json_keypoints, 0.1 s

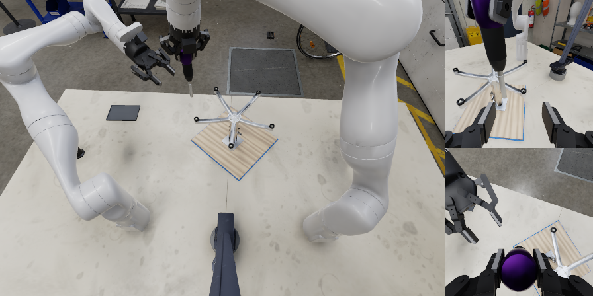R 458 144 1179, 36 17 -92, 35 -94 -4, 36. L 479 239 1076, -53 -76 -37, -82 57 0, 58. Camera -93 4 1570, 51 3 -86, 6 -100 0
{"right": {"points": [415.0, 123.7, 1288.8, 448.3, 170.3, 1179.6, 467.9, 117.7, 1177.6]}, "left": {"points": [542.7, 330.7, 1121.0, 447.2, 261.4, 1076.4, 511.6, 216.9, 1076.2]}}

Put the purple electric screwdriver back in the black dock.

{"right": {"points": [407.6, 148.8, 1251.1, 442.2, 192.0, 1142.1, 460.8, 149.1, 1141.1]}, "left": {"points": [542.5, 330.9, 1120.8, 447.0, 261.4, 1076.3, 511.4, 217.0, 1076.1]}}
